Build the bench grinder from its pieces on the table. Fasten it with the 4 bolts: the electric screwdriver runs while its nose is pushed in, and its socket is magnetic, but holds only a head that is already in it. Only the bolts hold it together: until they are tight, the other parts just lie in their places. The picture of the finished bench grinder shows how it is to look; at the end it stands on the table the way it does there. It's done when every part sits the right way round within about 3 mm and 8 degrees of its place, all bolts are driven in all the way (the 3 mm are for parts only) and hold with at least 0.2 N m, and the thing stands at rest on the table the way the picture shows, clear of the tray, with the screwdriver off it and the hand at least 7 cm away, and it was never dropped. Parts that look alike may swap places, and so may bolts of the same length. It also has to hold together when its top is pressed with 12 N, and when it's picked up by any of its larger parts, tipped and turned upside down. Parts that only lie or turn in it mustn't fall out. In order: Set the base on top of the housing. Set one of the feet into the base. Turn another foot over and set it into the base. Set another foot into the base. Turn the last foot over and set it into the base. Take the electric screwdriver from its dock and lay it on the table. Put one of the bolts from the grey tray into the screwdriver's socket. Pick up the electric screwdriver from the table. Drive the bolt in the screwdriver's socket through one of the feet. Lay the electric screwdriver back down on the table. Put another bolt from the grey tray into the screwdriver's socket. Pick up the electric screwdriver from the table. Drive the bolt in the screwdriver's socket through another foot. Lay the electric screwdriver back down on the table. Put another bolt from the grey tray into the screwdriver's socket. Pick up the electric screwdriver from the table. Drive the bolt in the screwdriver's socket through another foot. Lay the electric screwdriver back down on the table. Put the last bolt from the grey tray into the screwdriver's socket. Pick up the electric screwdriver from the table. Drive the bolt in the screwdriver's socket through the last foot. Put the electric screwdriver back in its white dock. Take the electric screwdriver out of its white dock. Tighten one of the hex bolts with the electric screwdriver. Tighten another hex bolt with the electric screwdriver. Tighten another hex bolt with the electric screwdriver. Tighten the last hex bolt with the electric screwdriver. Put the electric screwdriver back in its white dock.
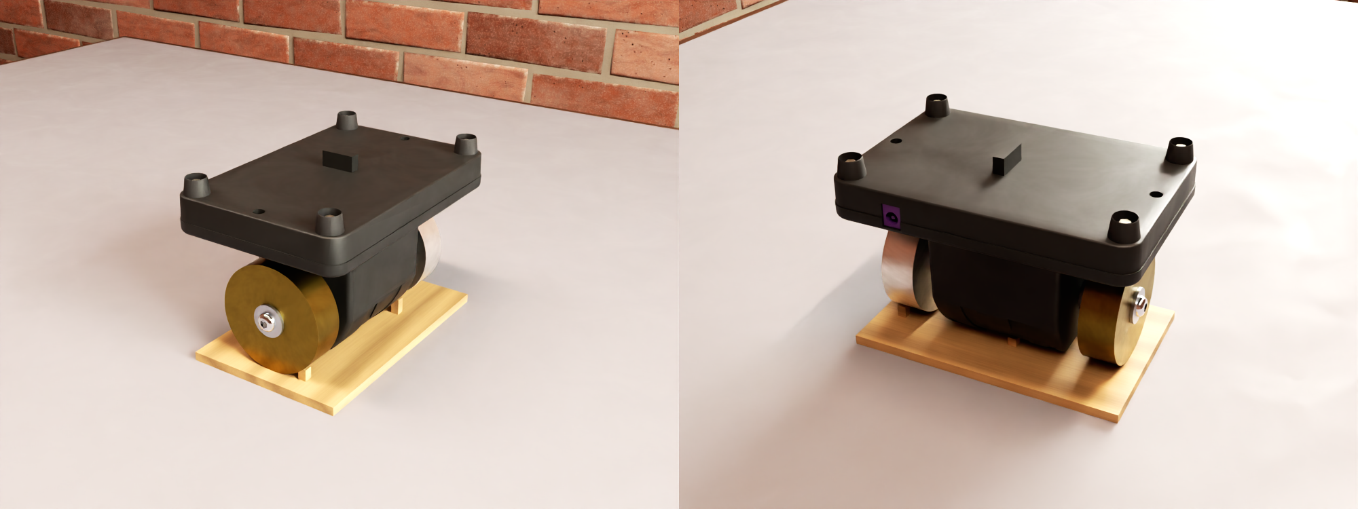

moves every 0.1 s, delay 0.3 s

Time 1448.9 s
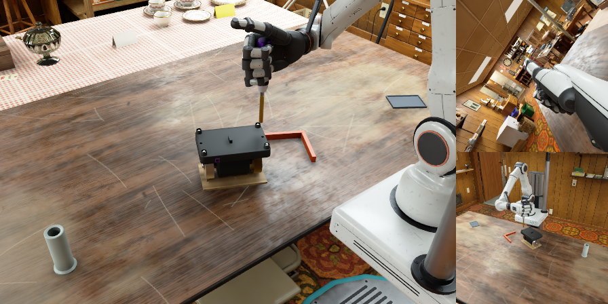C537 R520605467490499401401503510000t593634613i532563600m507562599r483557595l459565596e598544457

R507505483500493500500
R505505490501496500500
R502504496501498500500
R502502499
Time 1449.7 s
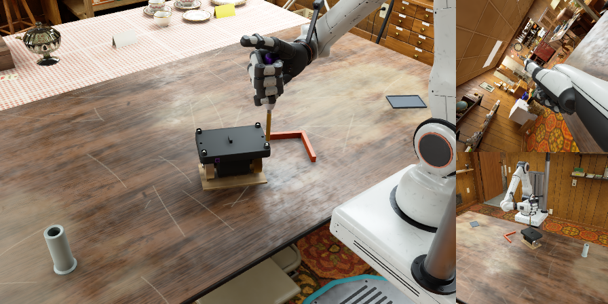C537 R527607451509498400400503491000t593634613i532563600m507562599r483557594l459565596e598543453

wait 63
R500500500
R500501500
R500502500
R501503500
R501503500
R501503500
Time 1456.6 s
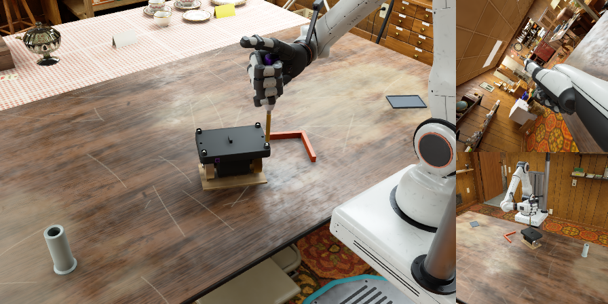C537 R527608451509498400400503491000t593634613i532563600m507562599r483557594l459565596e597544454

R501502500
R501502500
R501503500
R501503500
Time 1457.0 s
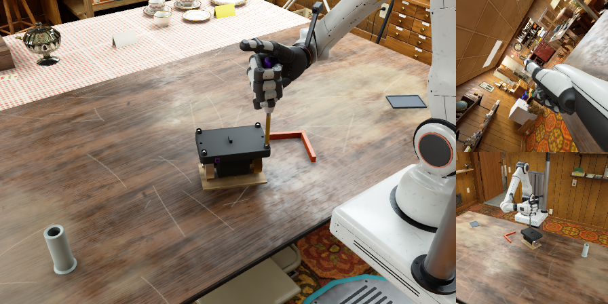C537 R527609451509498400400503491000t593634613i532563600m507562599r483557594l459565596e597544455

hold
R501501500
R501502500
hold
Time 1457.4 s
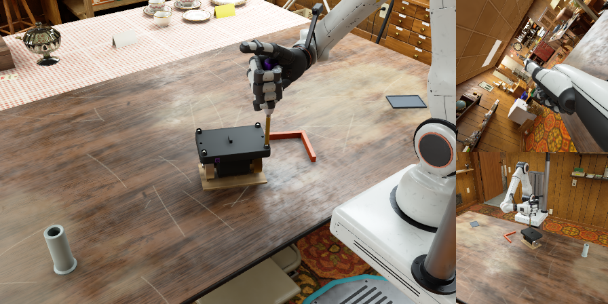C537 R527610451508499400400503492000t593634613i532563600m507562599r483557595l459565596e596544455

hold
hold
R501501500
R501502500
hold
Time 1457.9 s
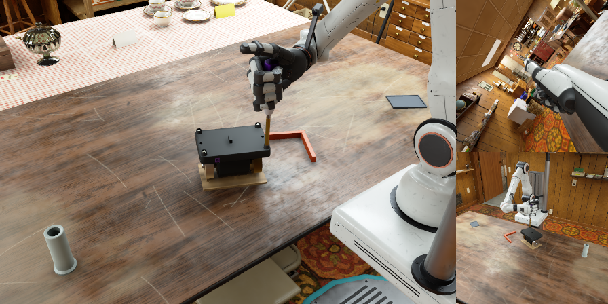C537 R527611451508499400400503492000t593634613i532563600m507562599r483557595l459565596e596544455

hold
hold
R501502501
hold
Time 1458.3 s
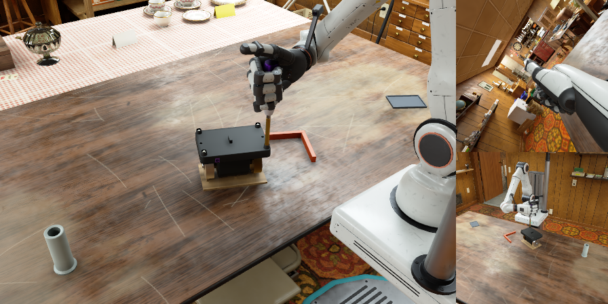C537 R527611451508499400400503492000t593634613i532563600m507562599r483557595l459565596e596544455

hold
R501502500
hold
hold
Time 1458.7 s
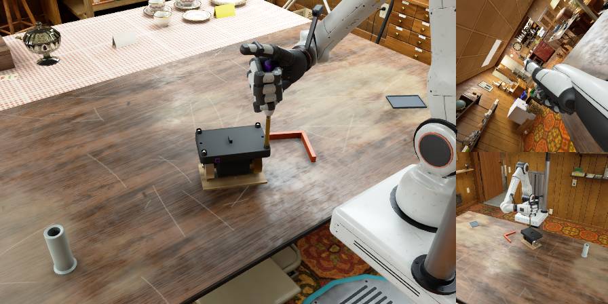C537 R527611451508499400400503492000t593634613i532563600m507562599r483557595l459565596e596544456

hold
R501502501
hold
R501502500
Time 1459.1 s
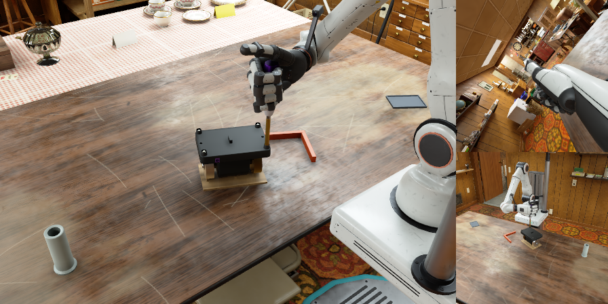C537 R527611451508499400400503492000t593634613i532563600m507562599r483557595l459565596e596544456

hold
hold
R501502501
hold
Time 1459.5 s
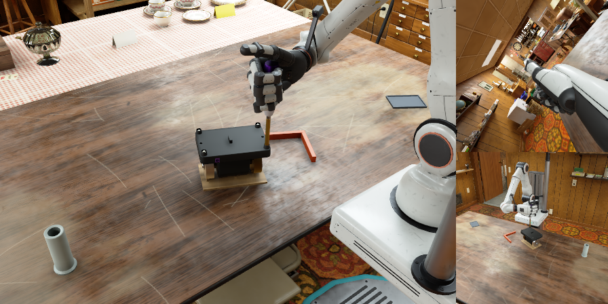C537 R527612451508500400400503492000t593634613i532563600m507562599r484557595l459565596e596544456

hold
R500502500
hold
R501502500
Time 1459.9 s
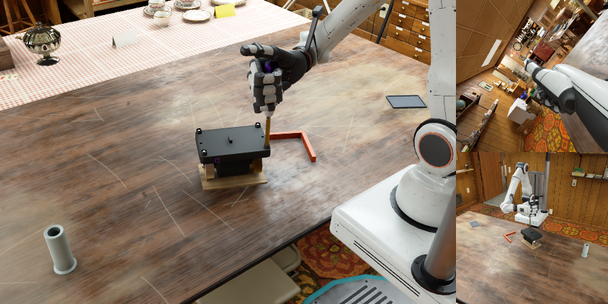C537 R527612451508499400400503492000t593634613i532563600m507562599r484557595l459565596e596544456

R501502501
R501502501
hold
R501502500
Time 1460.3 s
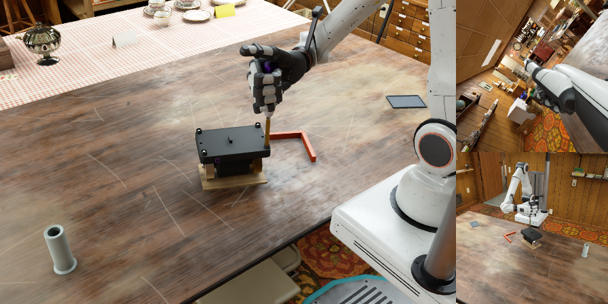C537 R527612451508500400400503492000t593634613i532563600m507562599r484557595l459565596e596544456

hold
hold
R501503501r500501497
Ri500501496m500501496
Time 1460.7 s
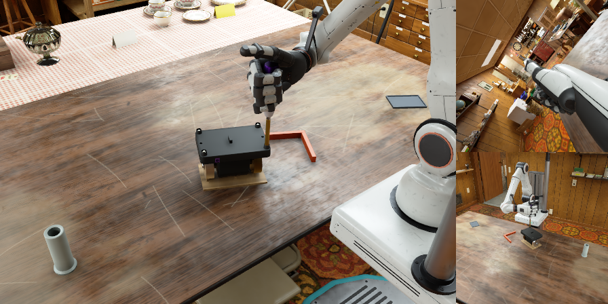C537 R527612451508500400400503492000t593634613i532563600m507562599r484557594l459565596e596544456

Rr500501497l500500499
Rm500501495
Ri500501495r500501496
R501502500500500501500
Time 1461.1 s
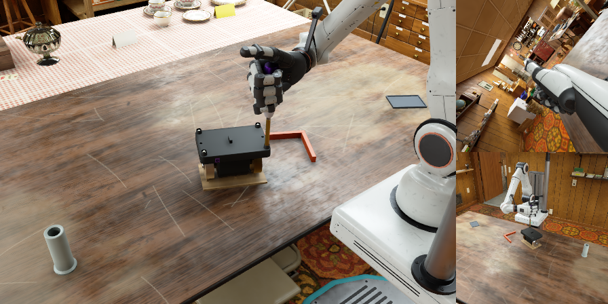C537 R527613451509499400400503491000t593634613i532562599m507561599r484556594l459565596e596545456

hold
hold
Rl500500499
hold
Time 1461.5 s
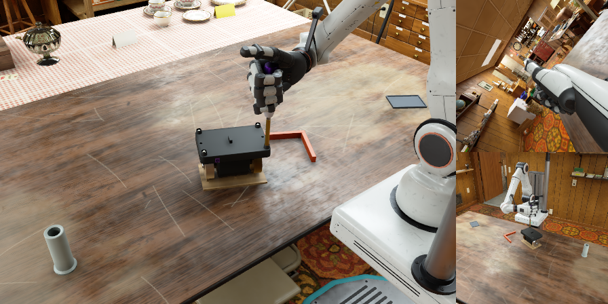C537 R527613451509500400400503491000t593634613i531562599m507561598r484556594l459564596e596545456

hold
hold
hold
hold
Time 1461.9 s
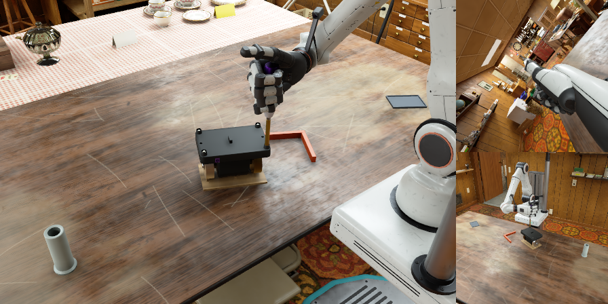C537 R527613450508500400400503492000t593634613i531562599m507561598r484556594l459564596e596545456

hold
hold
hold
hold
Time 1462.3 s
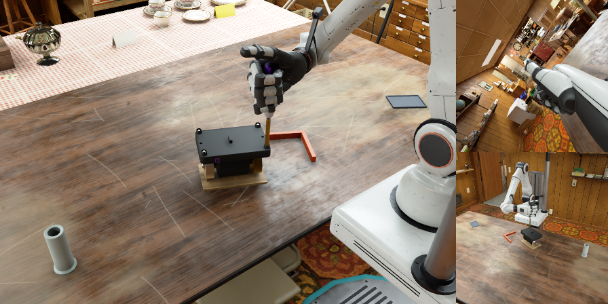C537 R527613450508500400400503492000t593634613i531562599m507561598r484556593l459564596e596545456

hold
hold
hold
hold
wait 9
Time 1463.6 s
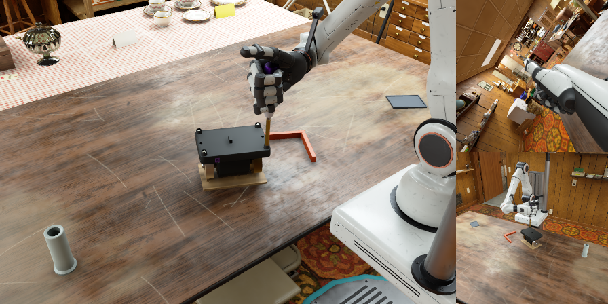C537 R527613450508500400400503492000t593634613i531562599m507561598r484556593l459564596e596545456

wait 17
R500501501
R500500501
R501498501
R501495501
R499492500
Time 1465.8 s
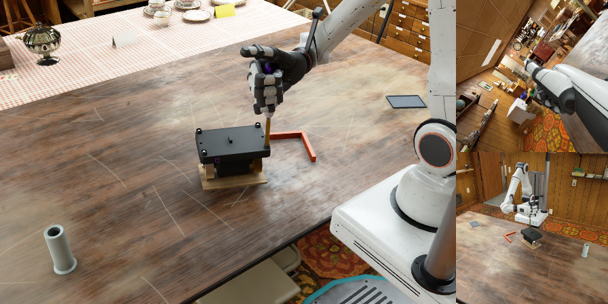C537 R527612451508500400400503492000t593634613i531562599m507561598r484556593l459564596e596544456

R496487500
R490485498502499501500r500501497l500500499
R482487496502498501500
R473490494502498501500
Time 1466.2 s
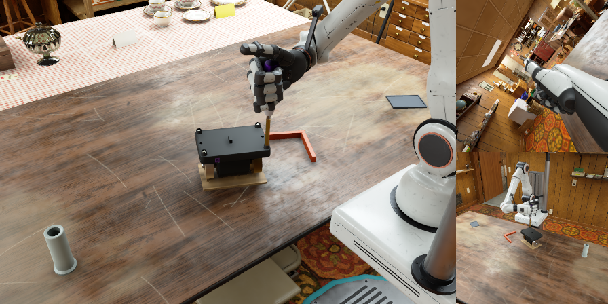C537 R527611451509499400400503491000t593635613i531562599m507561598r484556593l459564595e596544455

R464493493
R459495492l500500499
R456496491
R459498491
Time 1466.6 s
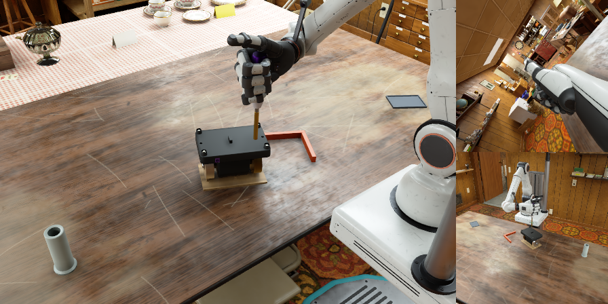C537 R519605449512500401401502488000t593635613i531562599m507561598r484556593l459564595e594544454

R464501492501504500500
R470503494500505500500
R478504495
R488505497
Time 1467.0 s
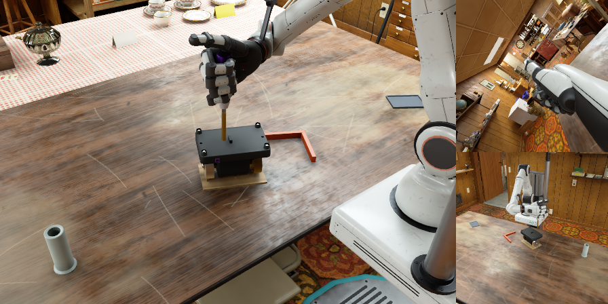C537 R498604445513500401401502487000t593635613i531562599m507561598r484556593l459564595e583548457

R496504499501503499500
R500503500
hold
hold
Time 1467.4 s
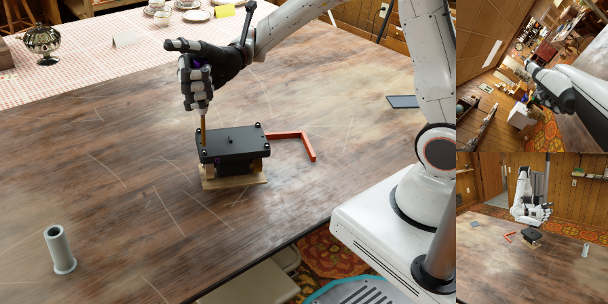C537 R489606444511499401401502489000t593635613i531562599m507561598r484556593l459564595e580550458

hold
hold
hold
hold
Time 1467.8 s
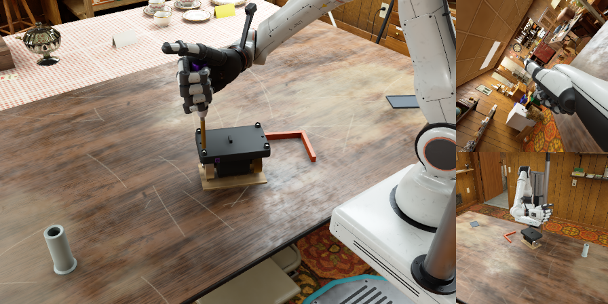C537 R488607444509499400400503491000t593635613i531562599m507561598r484556593l459564595e580550458

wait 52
R502500500
R502502499
R501503499
R501503500
R502503500
R502503500
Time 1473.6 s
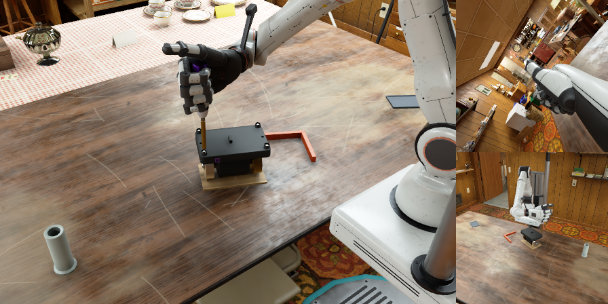C537 R489608444508499400400503491000t593635613i531562599m507561598r484556593l459564595e580550458

R502503500
R502503500
R501502500r500501496
hold
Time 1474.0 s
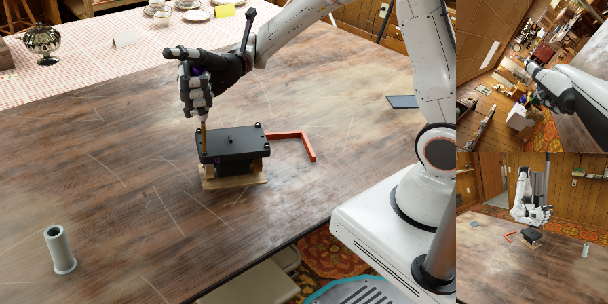C537 R488610444508499400400503492000t593635613i531562599m507561598r484556593l459564595e579551459

R502502500
R502502500
hold
R501502500
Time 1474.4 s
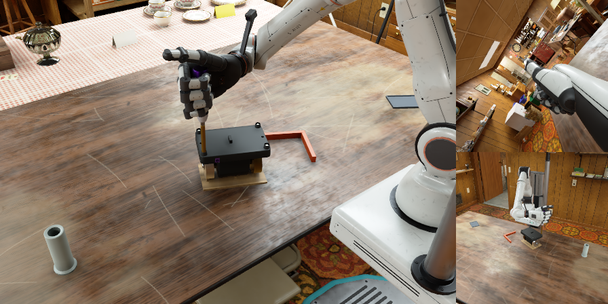C537 R488611444509499400400503491000t593635613i531562599m507561598r484556593l459564595e578551459

hold
hold
R502502500
hold
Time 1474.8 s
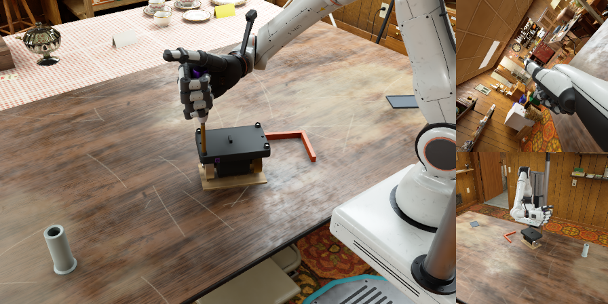C537 R488612443508500400400503492000t593635613i531562599m507561598r484555593l459564595e578551459

R501502501
R501503501
hold
hold
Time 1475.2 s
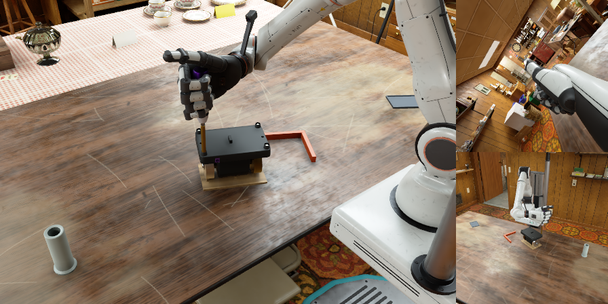C537 R489612443508500400400502492000t593635613i531562599m507561598r484555593l459564595e578551459

hold
hold
hold
R501503501
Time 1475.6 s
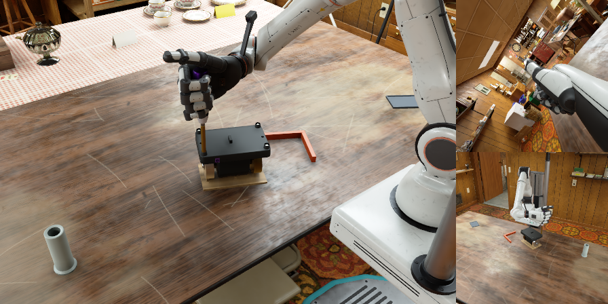C537 R489612443508500400400503492000t593635613i531562599m507561598r484555593l459564595e578551459

hold
hold
R502502500
hold
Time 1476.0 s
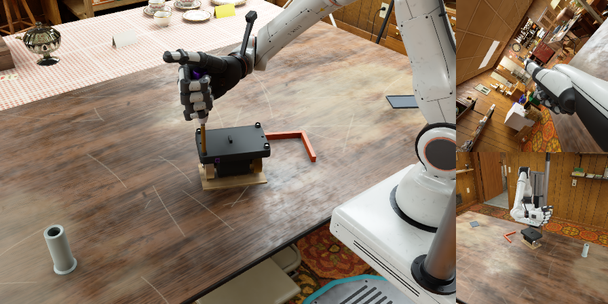C537 R488612443508500400400503492000t593635613i531562599m507561598r484555593l459564595e578551459

R501503501
R501503501
hold
Rl500500499
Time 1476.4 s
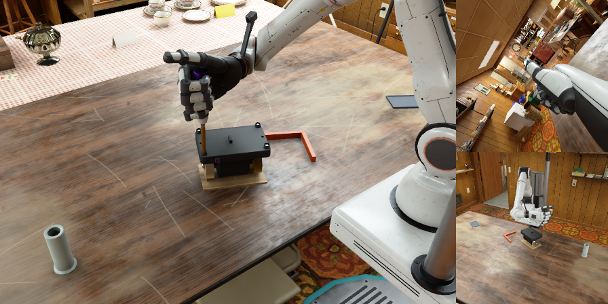C537 R489612443508500400400502492000t593635613i531562599m507561598r484555593l459564595e578551459

Rm500502495r500501496
R501503501i500501495
hold
hold
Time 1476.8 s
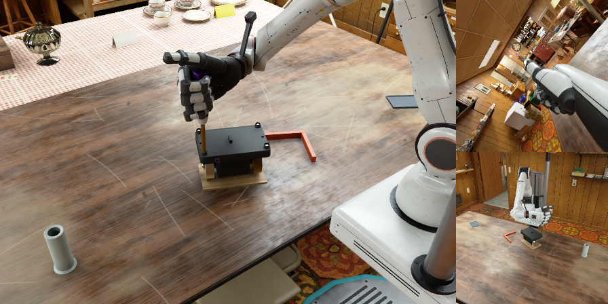C537 R489613443509500400400503491000t593634613i531561599m507561598r484555592l459564595e578551459

hold
R502503501
hold
hold
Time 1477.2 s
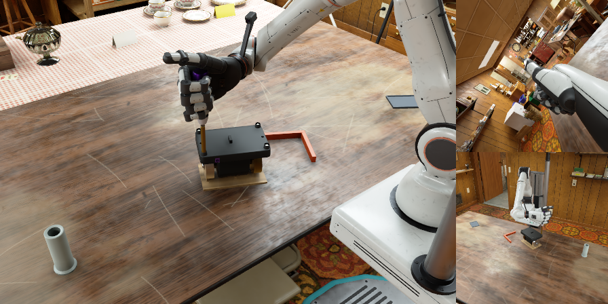C537 R488613443509500400400503491000t593634613i531561598m507560598r484555592l459563595e578551459

hold
R501503501
hold
hold
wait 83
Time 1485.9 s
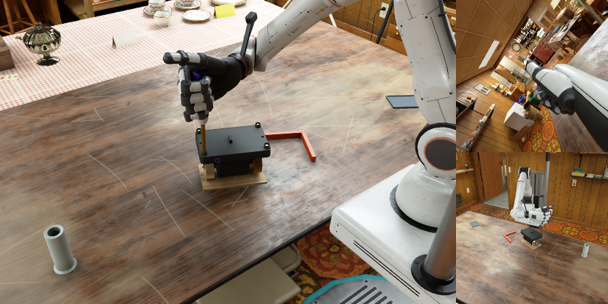C537 R489613443508500400400502492000t593634613i531561598m507560598r484555592l459563595e578551459

hold
hold
hold
hold
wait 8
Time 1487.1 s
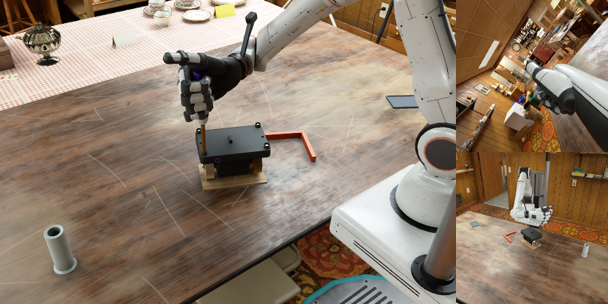C537 R489613443508500400400502492000t593634613i531561598m507560598r484555592l459563595e578551459

hold
hold
hold
hold
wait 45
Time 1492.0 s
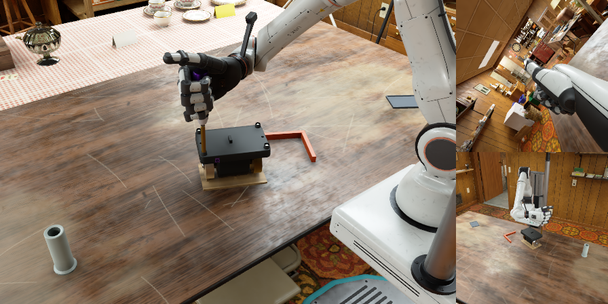C537 R489613443508500400400502492000t593634613i531561598m507560598r484555592l459563595e578551459

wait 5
R501501501
R501499501
R501496501
R501493501
R498489498500499501500
R493485494501497502500
R485486487503495503500l500500499
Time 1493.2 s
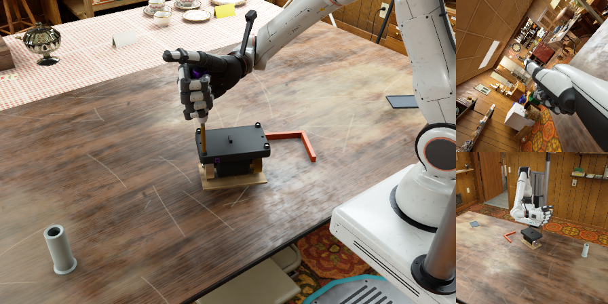C537 R488612443509500400400503491000t593635613i531561598m507560598r484555592l459563595e578551459

R476490481504494504500
R468493474505492505500
R463496470505491506500
R461497468505492508500l500500499
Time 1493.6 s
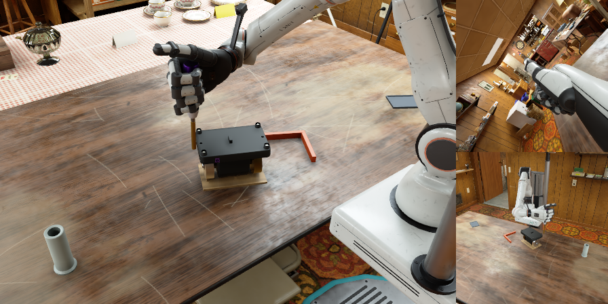C537 R483607440514501401401500486000t593635613i531561598m507560598r484555592l459563595e577551458

R461497467505493509500
R463497468504497508500
R463497468503500507500
R464498469501504505500
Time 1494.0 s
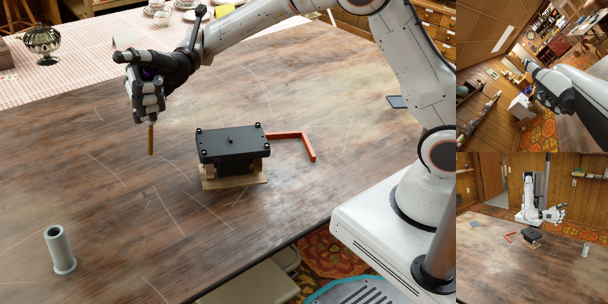C537 R465606425530511405405490469000t593635613i531561598m507560598r484555592l459563594e560561456

R464499469500508504500
R464499469499511502500
R464498469499513500500
R464498470498513499500
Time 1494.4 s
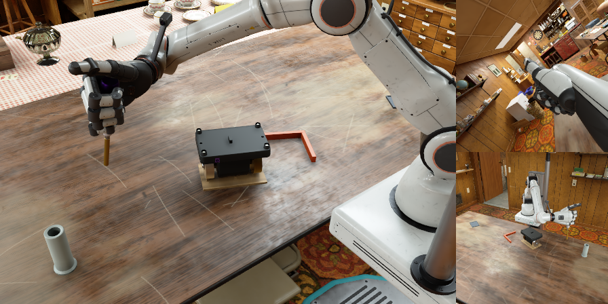C537 R448606412528515405406484470000t593635613i531561598m507560598r484555592l459563594e551568452

R465499470498513498500
R465500470497514497500
R466499471496514496500
R470499473496515495500
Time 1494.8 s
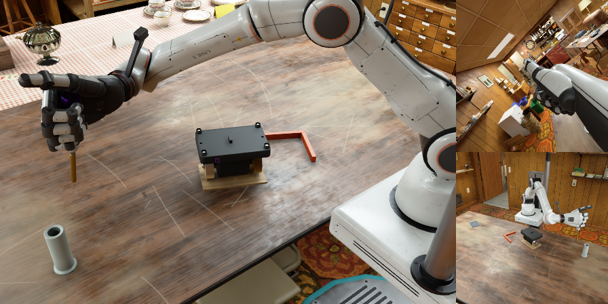C537 R430606398514511402402485484000t593635613i531561598m507560597r484555592l459563594e547570446

R475500476496515494500
R482501482497514493500
R487504488497512493500
R493504492498510494500
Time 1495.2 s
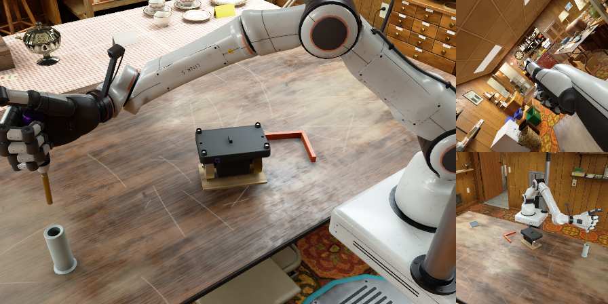C537 R415606386497502400400492503000t593635613i531561598m507560597r484555591l459563594e545571439

R497505495499507495500
R500503499
R501503500
R502501499501501500500
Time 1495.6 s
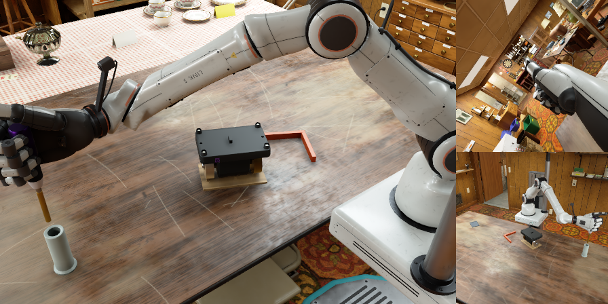C537 R410608382485499401401501515000t593635613i531561598m507560597r484555591l459563594e546569435

R502500499501501500500
R502498500
hold
hold
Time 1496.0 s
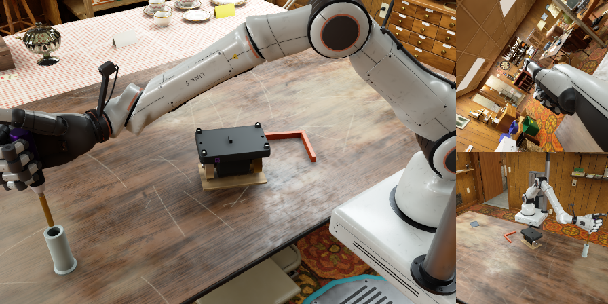C537 R410609382483498401401502517000t593635613i531561598m507560597r484555591l459563594e546569434

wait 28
R501502500
R501506500
R501514500
R502521500
